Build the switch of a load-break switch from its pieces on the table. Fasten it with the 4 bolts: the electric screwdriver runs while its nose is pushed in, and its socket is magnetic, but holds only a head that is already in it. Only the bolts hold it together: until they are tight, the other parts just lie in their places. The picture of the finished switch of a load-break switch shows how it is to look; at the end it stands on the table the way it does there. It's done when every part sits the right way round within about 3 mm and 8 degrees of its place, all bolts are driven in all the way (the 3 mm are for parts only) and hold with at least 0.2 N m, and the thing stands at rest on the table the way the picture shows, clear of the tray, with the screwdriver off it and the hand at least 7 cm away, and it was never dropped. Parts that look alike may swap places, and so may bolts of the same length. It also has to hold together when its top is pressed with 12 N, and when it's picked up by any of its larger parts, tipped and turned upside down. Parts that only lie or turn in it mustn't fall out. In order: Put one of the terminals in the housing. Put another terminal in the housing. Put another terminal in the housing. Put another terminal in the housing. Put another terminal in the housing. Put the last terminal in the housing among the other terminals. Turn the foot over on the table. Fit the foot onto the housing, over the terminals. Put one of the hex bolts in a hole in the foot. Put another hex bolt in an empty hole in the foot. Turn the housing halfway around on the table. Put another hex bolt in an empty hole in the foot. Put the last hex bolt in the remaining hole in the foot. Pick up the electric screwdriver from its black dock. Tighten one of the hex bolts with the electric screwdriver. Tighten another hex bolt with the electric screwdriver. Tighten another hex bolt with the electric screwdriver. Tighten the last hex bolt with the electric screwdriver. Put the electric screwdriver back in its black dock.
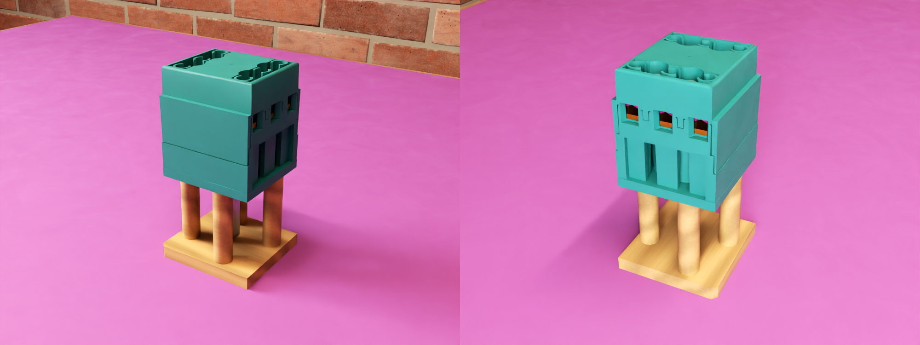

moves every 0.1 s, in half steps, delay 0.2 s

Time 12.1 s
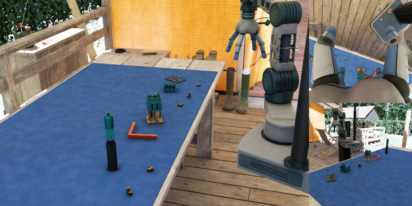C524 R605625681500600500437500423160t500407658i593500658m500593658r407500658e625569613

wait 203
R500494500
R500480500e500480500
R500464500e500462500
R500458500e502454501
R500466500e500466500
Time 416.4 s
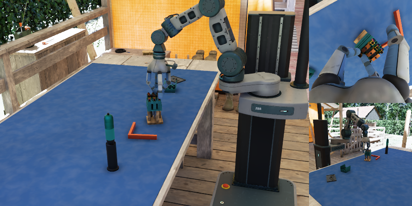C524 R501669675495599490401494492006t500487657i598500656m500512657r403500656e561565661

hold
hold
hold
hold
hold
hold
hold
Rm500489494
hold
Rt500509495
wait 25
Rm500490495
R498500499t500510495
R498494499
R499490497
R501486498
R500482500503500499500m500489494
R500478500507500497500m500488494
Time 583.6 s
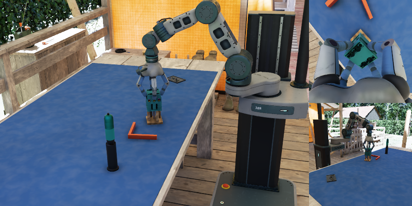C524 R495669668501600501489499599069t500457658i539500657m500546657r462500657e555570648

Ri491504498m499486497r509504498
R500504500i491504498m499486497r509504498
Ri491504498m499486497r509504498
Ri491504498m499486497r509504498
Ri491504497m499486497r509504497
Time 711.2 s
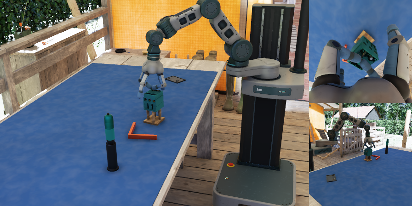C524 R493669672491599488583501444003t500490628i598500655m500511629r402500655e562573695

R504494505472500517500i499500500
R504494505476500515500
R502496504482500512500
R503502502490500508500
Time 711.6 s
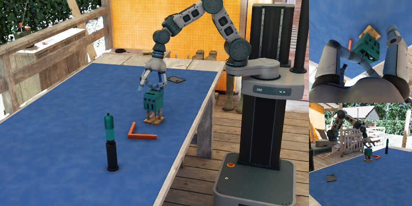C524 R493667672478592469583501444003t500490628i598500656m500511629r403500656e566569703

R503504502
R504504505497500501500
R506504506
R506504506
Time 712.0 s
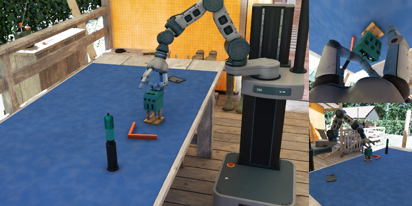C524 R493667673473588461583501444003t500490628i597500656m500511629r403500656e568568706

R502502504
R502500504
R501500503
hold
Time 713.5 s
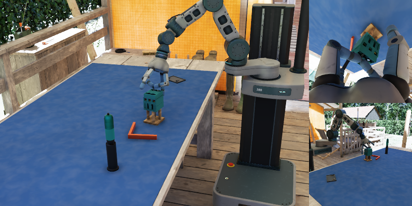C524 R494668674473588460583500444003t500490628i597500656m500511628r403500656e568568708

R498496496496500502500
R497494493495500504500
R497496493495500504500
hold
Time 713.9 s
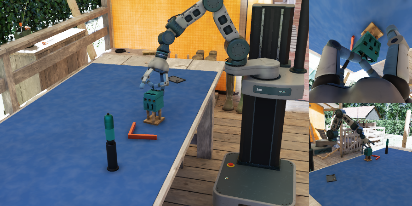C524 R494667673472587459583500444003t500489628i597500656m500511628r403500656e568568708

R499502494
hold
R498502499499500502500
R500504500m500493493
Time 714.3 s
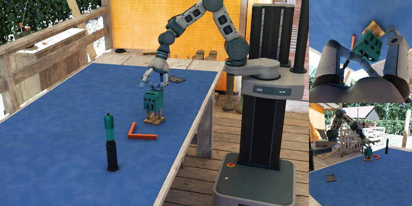C524 R493667672471586458583500444003t500489628i597500656m500511628r403500656e568568708

R500504500
R500504500
hold
R500502500
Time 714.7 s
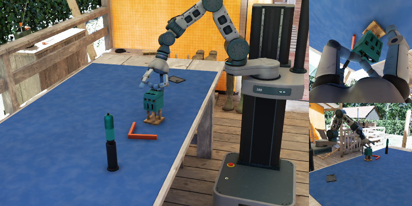C524 R493668672470585457583501444003t500489628i597500656m500511628r403500656e567568708

R502502501497500501500
R502502501496500502500m500494494
R498500503496500502500
R499500502496500502500
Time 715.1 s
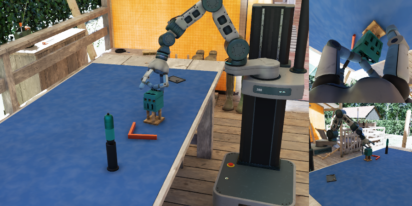C524 R493668672470585456583500444003t500489628i597500656m500511628r403500656e567568708

R501502498495500504500
R503502499495500504500
R499500502495500504500
R498500503495500504500t500503498m500496497
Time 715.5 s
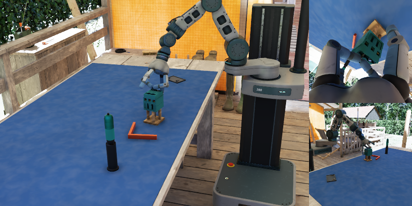C524 R493668672468583454583500444003t500489628i597500656m500511628r403500656e567569709

R503500499493500503500t500501500i504500498m500499501r497500499
R504500498493500503500i505500498r496500498
R500500500500500500500t500502499i504500498m500498499
Ri501500500m500497498r499500500
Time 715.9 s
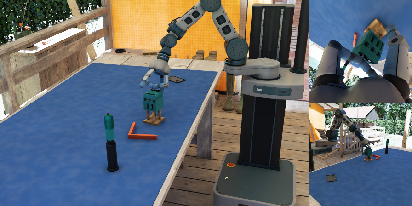C524 R493668672466580450583500444000t500492626i598500655m500507625r401500655e566569711

Ri498500501r502500501
Ri497500501
Ri497500501r503500501
Ri498500501
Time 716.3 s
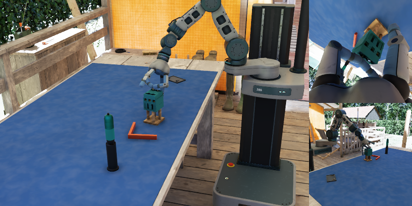C524 R493668672467580451583500444000t500492626i600500655m500507625r400500655e566569711

Ri501500500m500498499r499500500
Rt500497500i511500494m500503501r489500494
Rt500493501i518500489m500508502r481500489
Rt500491501i522500485m500510502
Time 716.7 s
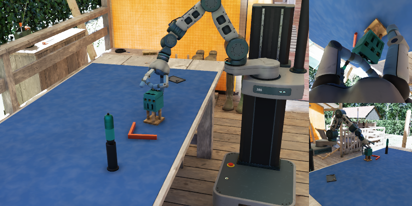C524 R493668672467580451583500444000t500492626i599500655m500507625r401500655e566569711

Ri517500488m500509502r486500490
Rm500507502r491500492
Ri505500496m500503501
Rm500501500r495500496
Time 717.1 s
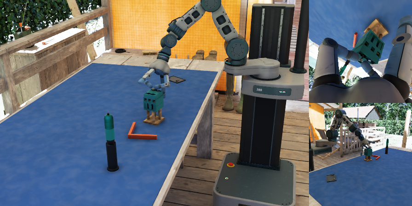C524 R493668672467580451583500444014t500483627i621500641m500517627r382500644e566569711

Rm500499500
hold
hold
hold
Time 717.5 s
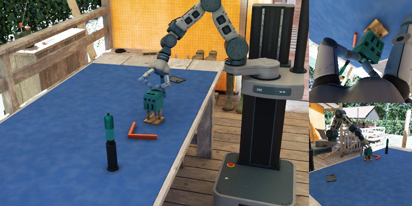C524 R493668672467580451583500444016t500482627i624500638m500518628r376500638e566569711

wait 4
R502494501503500499500
R504484505507500497500
R503482502519496489500
R501488496537494477500
R496496488553492468500
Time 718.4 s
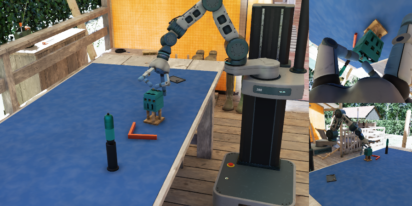C524 R494667673468583454583501444016t500482627i624500638m500518628r376500638e567568710

R495496482561490464500
R496494485554492466500
R497494486541494475500
R499498490526496483500
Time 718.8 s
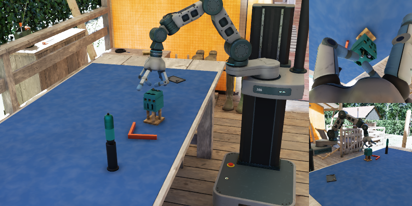C524 R493665672490598485586501450016t500482627i624500638m500518628r376500638e565570699

hold
hold
hold
hold
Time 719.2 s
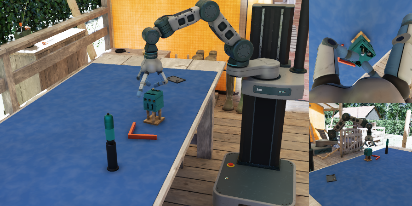C524 R494665671500600500587500452016t500482627i624500638m500518628r376500638e559576690

R500500500
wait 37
R502500501t500505500m500495500
R507498512
R512498525t500505500m500495500
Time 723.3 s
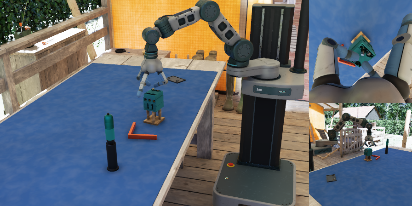C524 R494665671500600500588500452016t500482627i624500638m500518628r376500638e559576690

R511502527t500505500m500495500
R508508520t500505500m500495500
R502512508t500505500m500495500
R497512501t500500499m500499499
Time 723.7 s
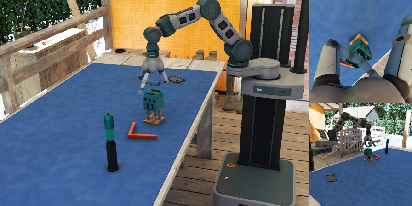C524 R495665675500600500587500451004t500488628i624500638m500512628r376500638e561574692

R496508495t500501499i498500502m500498498r502500501
R494504491t500502499i496500503m500497498r504500503
R495500489i495500504r505500505
R496500492i495500504r505500505
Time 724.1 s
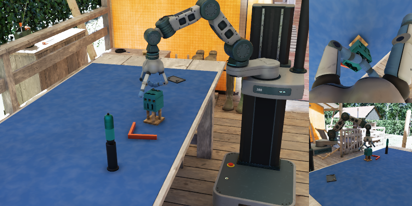C524 R495667676500600500587500452000t500491627i624500638m500509627r377500639e560575692

R496502492i493500505r506500505
R497502491r504500503
R497502491i495500504r501500501
R497502493i497500503r502500502
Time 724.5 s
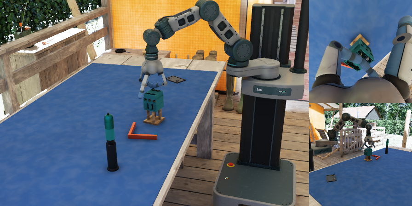C524 R494668674500600500587500452000t500493628i618500643m500508628r382500644e559576691

R498496496i497500502
R497490498r500500499
R498490499i499500500r498500498
R500496500
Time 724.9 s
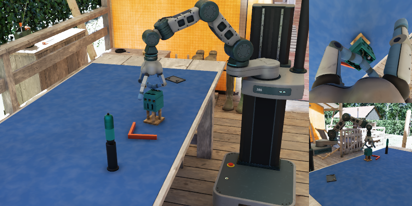C524 R494668672500600500588500452000t500493628i613500647m500508628r385500646e558577690

hold
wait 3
Rt500498499i504500498m500501499r498500498
Rt500493500i509500494m500506500r495500495
Rt500491500i510500492m500509500r493500494
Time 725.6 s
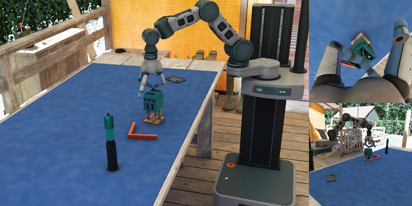C524 R493667672500600500588500452000t500493628i612500648m500508628r383500644e559576690

Rt500492500i508500493m500508500
Rt500496500i505500495
hold
hold
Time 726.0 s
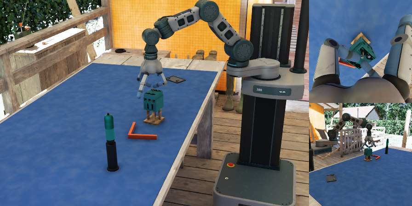C524 R493667672500600500588500452012t500484627i621500641m500515628r377500639e559576690

hold
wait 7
R500498500
R500490500
R501486498
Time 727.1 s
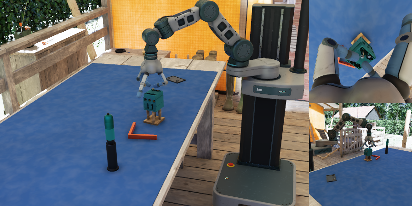C524 R493667672500600500588500452015t500483627i624500638m500517627r376500638e559576690

R502492494
R501500491
hold
hold
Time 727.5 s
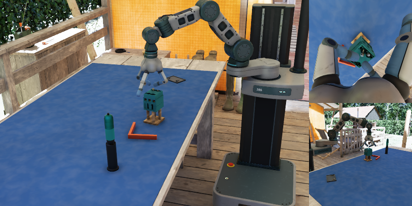C524 R493665672500600500587500452015t500483627i624500638m500517627r376500638e559576690

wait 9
R501500498
hold
hold
hold
hold
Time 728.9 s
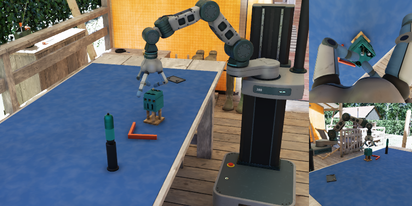C524 R494665671500600500588500452015t500483627i624500638m500517627r376500638e559576690

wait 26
Rt500502500m500498500
R496504499t500505500m500495500
R491510496
R491514496t500505500m500495500
R495518497t500505500m500495500
R502514501t500505500m500495500
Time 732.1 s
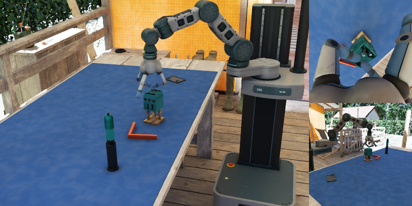C524 R492666670500600500587500452007t500487627i624500638m500513627r376500638e558577689

R504508505t500505500m500495500
R503502507t500501499m500499499
R503500507t500501499i498500502m500498498r502500502
R504500505t500502498i497500503m500497497r504500504
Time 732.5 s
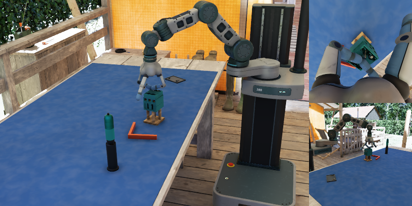C524 R493669671500600500588500452000t500493628i624500638m500509628r376500638e557578689

R504500505t500502499i496500504m500497498r505500505
R503500507i494500505
R504500508i493500505r503500503
R502492504i493500505
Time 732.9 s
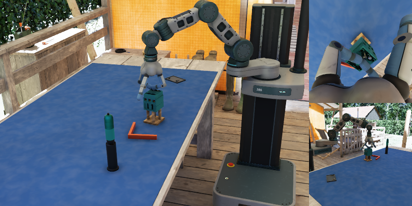C524 R493669672500600500588500452000t500493627i621500641m500508627r380500642e558577690

R501484498i494500504
R498486496i497500503r501500501
Ri498500502
hold
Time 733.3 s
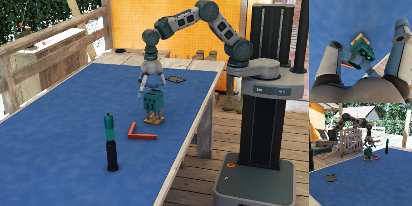C524 R493667673500600500587500452000t500493627i613500646m500508627r382500644e558576690

hold
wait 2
Rt500499499i502500498m500500499r499500499
Rt500494500i508500494m500505500r496500496
Rt500491500i511500491m500509500r495500495
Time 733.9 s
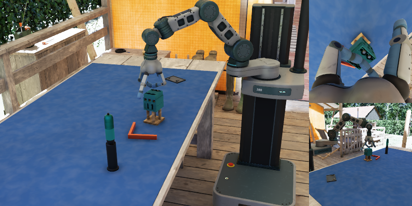C524 R493667672500600500588500452000t500493627i612500648m500508627r383500644e558576690

Rt500492500i510500492r495500495
Rr496500496
Rt500498500
hold
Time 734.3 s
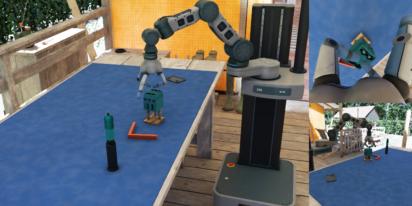C524 R493667672500600500588500452013t500484627i622500640m500516627r378500640e558576690

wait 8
R501498498
R501492498
R502486497
R502490494
R504498491
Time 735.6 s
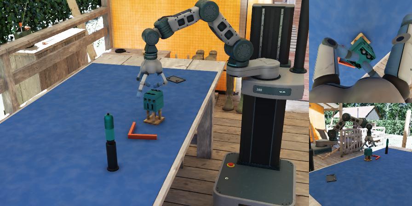C524 R493666672500600500588500452015t500483627i624500638m500517627r376500638e559576690

R503502492
hold
hold
hold
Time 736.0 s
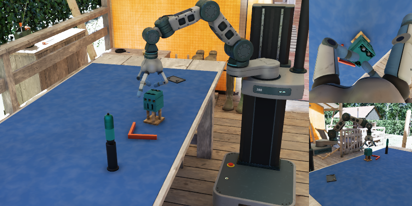C524 R494665671500600500588500452015t500483627i624500638m500517627r376500638e559576689

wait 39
R500490500
R500474500
R500472500
hold
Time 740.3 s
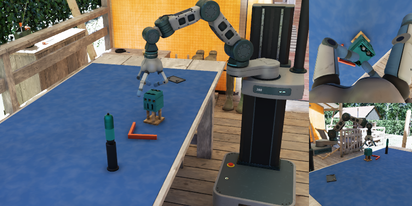C524 R494664671500600500588500452015t500483627i624500638m500517627r376500638e559576689

hold
hold
hold
hold
B506500500
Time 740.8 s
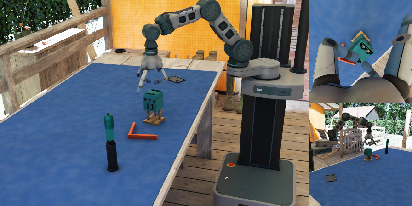C524 R494661671500600500587500452015t500483627i624500638m500517627r376500638e560575690

R501500498 B519500501
R500500493 B535500502
R499502490503500499500 B547500502
B553500502
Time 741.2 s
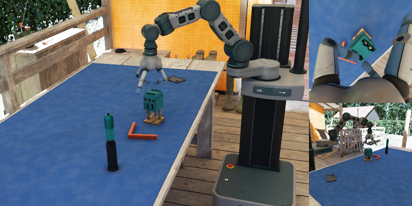C524 R493661665500600500588500452015t500483627i624500638m500517627r376500638e559575686

B554500502
B551500503
R501500498 B542500503
B529500502
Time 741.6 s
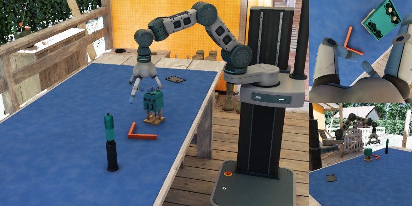C524 R486661641500600501588500453015t500483627i624500638m500517627r376500638e553575664

R501498506 B513500500
R499498509
R499498509
R500500500
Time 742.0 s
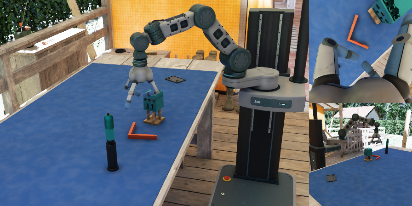C524 R483661631500600501588500453015t500483627i624500638m500517627r376500638e549575651

R502500494
hold
hold
R500500500
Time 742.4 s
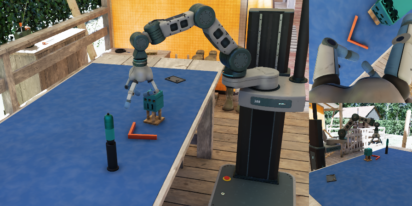C524 R483661631500600501588500453015t500483627i624500638m500517627r376500638e549575651

hold
R501500503
hold
R500500500
R499490497
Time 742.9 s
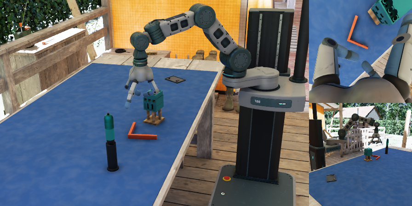C524 R483661631500600501588500453015t500483627i624500638m500517627r376500638e549575651

R499480497
R498474499
R498476499
R498484499
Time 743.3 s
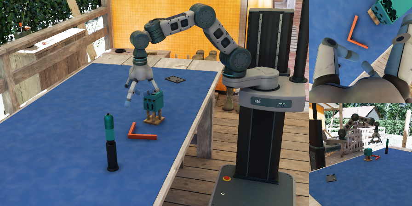C524 R483659631500600501588500453015t500483627i624500638m500517627r376500638e549575651

hold
hold
hold
hold
